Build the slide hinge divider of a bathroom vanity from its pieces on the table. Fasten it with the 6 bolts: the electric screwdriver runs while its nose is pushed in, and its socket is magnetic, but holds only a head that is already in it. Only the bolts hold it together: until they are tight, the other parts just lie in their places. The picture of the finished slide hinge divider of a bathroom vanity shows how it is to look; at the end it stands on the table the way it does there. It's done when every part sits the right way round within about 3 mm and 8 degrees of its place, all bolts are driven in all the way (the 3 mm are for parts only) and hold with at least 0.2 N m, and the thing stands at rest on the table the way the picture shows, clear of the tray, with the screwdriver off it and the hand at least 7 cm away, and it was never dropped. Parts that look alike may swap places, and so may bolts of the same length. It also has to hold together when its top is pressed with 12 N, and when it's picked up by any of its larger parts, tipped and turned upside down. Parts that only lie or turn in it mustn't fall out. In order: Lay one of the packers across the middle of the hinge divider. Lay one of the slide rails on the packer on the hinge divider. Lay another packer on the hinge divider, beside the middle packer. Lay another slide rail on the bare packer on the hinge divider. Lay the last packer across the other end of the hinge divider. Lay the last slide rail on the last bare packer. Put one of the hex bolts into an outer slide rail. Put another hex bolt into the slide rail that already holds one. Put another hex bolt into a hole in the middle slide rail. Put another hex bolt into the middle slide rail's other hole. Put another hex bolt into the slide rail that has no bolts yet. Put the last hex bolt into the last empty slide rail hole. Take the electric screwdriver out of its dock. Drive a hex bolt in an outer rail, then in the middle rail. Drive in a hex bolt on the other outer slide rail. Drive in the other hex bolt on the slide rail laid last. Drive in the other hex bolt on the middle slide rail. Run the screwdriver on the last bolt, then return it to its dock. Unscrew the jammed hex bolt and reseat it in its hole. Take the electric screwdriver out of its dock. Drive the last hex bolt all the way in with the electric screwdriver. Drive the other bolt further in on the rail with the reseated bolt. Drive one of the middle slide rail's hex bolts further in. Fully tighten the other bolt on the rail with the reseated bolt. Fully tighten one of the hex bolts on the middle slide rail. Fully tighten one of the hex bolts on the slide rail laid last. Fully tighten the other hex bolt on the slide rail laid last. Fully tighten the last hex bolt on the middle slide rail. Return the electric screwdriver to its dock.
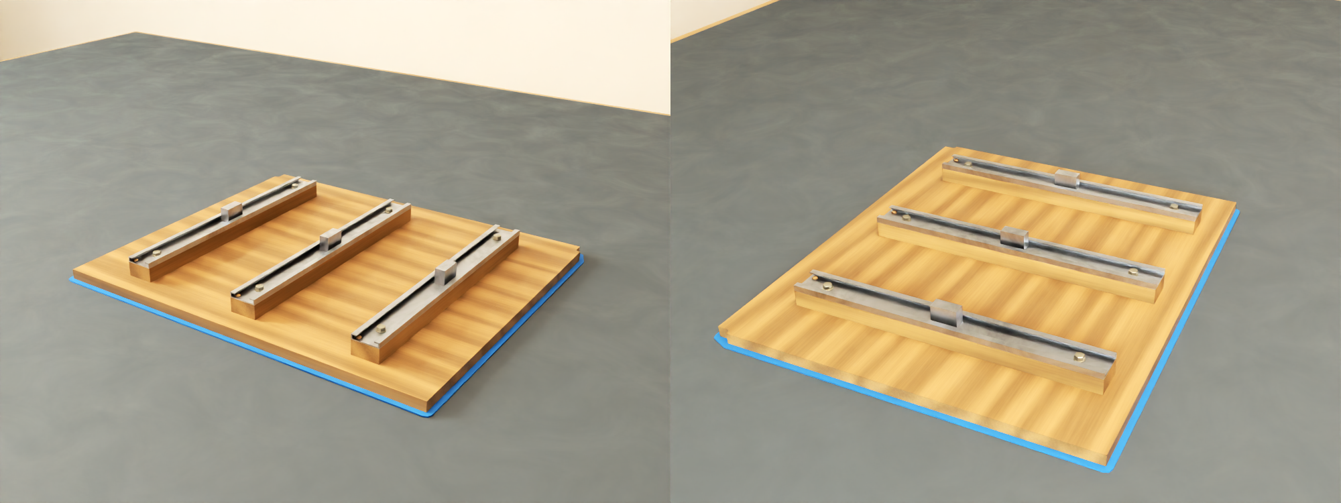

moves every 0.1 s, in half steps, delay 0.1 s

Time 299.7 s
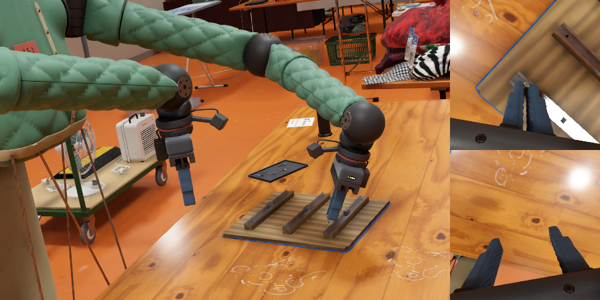C517 R466615551500600499513499401060e381521466 L536650584459591503505499600006e515573699

L501504502
L501508502
L502508504
L501506502
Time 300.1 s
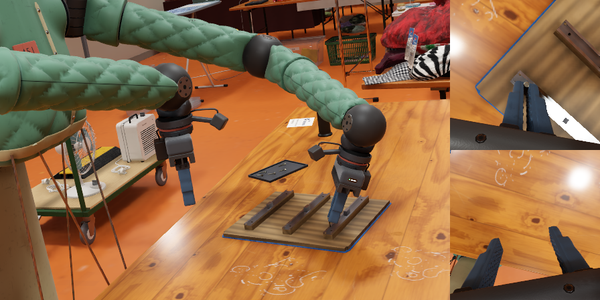C517 R466615551500600499513499401060e381521466 L537651584459591503505499600006e514573698

L501504502
L499504503
L499504503
L499504503
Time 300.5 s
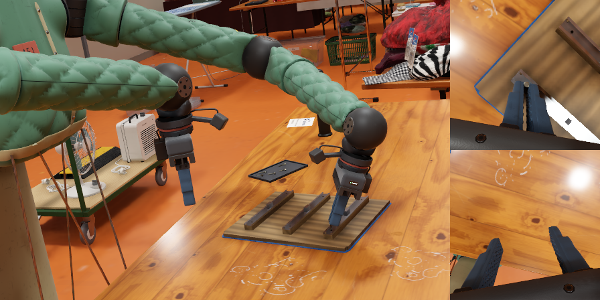C517 R466615551500600499513499401060e381521466 L537653584459591503505499600006e514574697

L499502503
L497502504
L499496503
hold
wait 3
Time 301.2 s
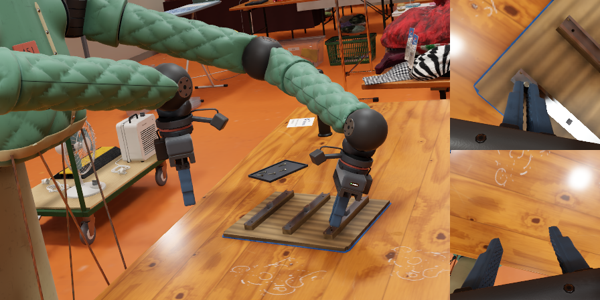C517 R466615551500600499513499401060e381521466 L537653584459591503505499600006e514575697

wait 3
L497494504
L497490504
L499488503
hold
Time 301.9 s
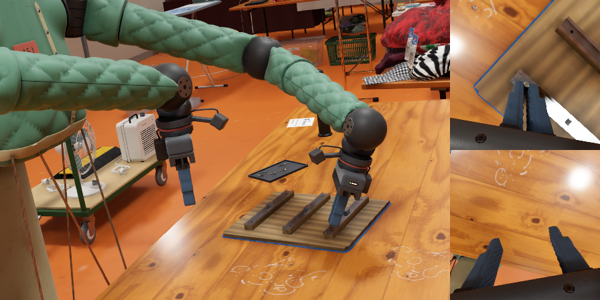C517 R466615551500600499513499401060e381521466 L537652584459591503505499600006e514574698

hold
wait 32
L499498503
L500498504
L500500504
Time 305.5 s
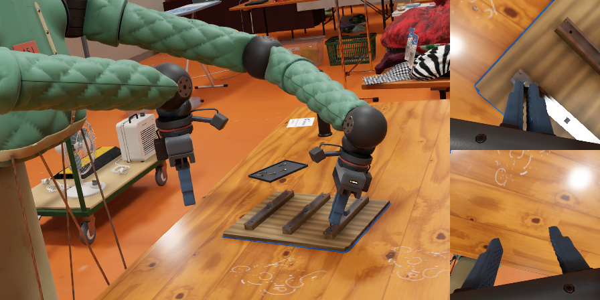C517 R466615551500600499513499401060e381521466 L537652584459591503505499600006e514574698

L502500504
L501502502
L499502503
L497502504
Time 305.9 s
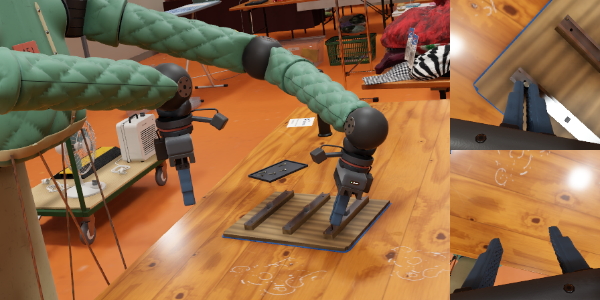C517 R466615551500600499513499401060e381521466 L537653584459591503505499600006e514574698

L497502504
hold
L499496503
hold
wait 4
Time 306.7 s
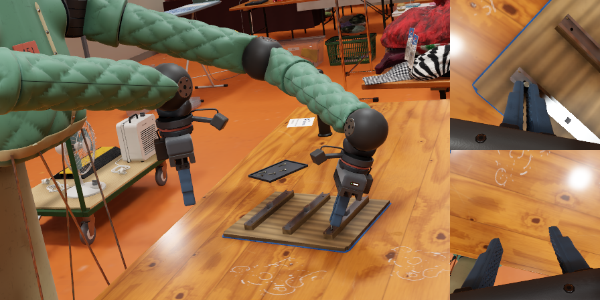C517 R466615551500600499513499401060e381521466 L537653584459591503505499600006e514575698

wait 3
L496494502
L496490502
L499490503
hold
hold
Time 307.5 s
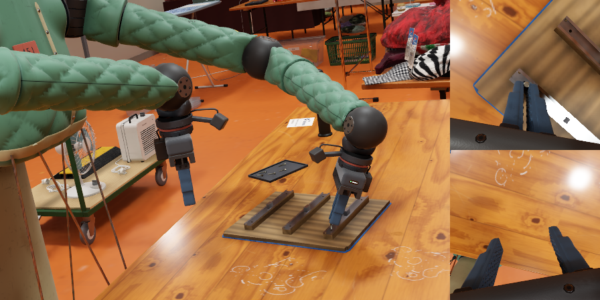C517 R466615551500600499513499401060e381521466 L537652584459591503505499600006e514574698

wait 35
L498498501
L496498502
L496500502
L499500503
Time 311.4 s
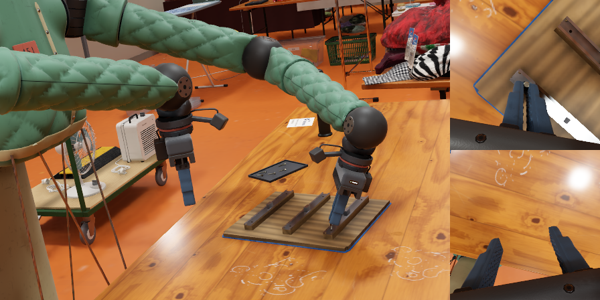C517 R466615551500600499513499401060e381521466 L537653584459591503505499600006e514575698

L499502503
L499502503
L498502501
L498502501
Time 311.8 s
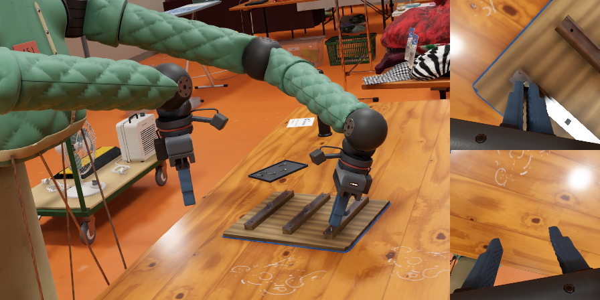C517 R466615551500600499513499401060e381521466 L537654584459591503505499600006e514575698

hold
L499502503
hold
hold
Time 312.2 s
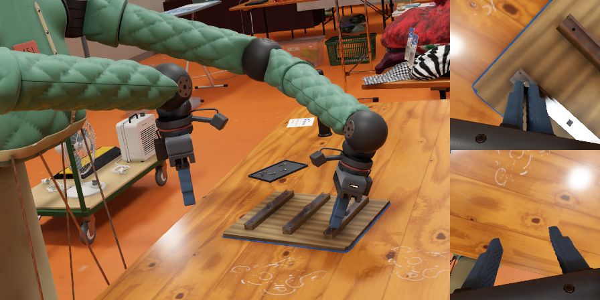C517 R466615551500600499513499401060e381521466 L537655584459591503505499600006e513576697

L499496503500500500514
L497496504500500500508
hold
L498498501
